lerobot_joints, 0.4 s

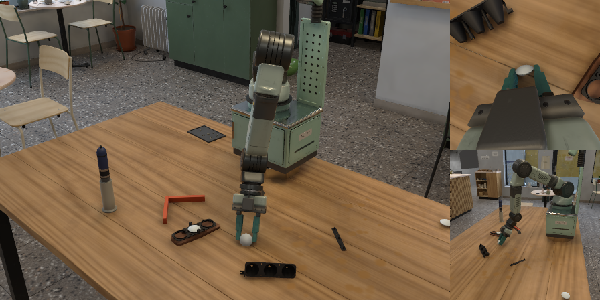R joints -41 60 -10 121 -9 -33 16, 416 228 20, 45 28 -85, 53 -85 0, 37. Camera 1294 986 883, -65 -62 -45, -69 73 -1
{"j1.pos": -41.2, "j2.pos": 60.3, "j3.pos": -10.1, "j4.pos": 120.7, "j5.pos": -9.4, "j6.pos": -33.2, "j7.pos": 16.0, "grip.pos": 39}

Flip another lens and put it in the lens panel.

{"j1.pos": -35.0, "j2.pos": 57.6, "j3.pos": -3.3, "j4.pos": 113.0, "j5.pos": -16.1, "j6.pos": -7.3, "j7.pos": 18.0, "grip.pos": 36}
